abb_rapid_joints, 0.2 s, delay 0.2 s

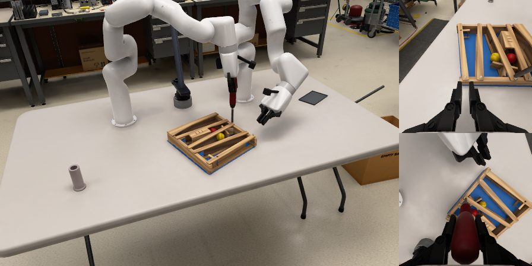R joints 39 10 19 105 -5 58 3, 368 130 245, 9 11 -99, 84 -55 1, 34. L joints -19 5 13 142 74 53 -137, 483 224 119, 23 -76 -60, -95 -30 1, 12. Camera 1566 -414 833, -81 26 -53, 33 94 -4
T_ROB_R: MoveAbsJ [38.7,9.8,19.0,104.8,-4.7,58.0,3.0], vmax, fine, tool0;
T_ROB_R: g_MoveTo 34.0;
T_ROB_L: MoveAbsJ [-18.6,4.6,12.6,142.1,74.4,53.2,-137.0], vmax, fine, tool0;
T_ROB_L: g_MoveTo 12.3;

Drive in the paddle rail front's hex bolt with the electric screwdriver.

T_ROB_R: MoveAbsJ [38.7,9.5,19.0,106.4,-4.6,56.6,3.0], vmax, fine, tool0;
T_ROB_R: g_MoveTo 0.0;
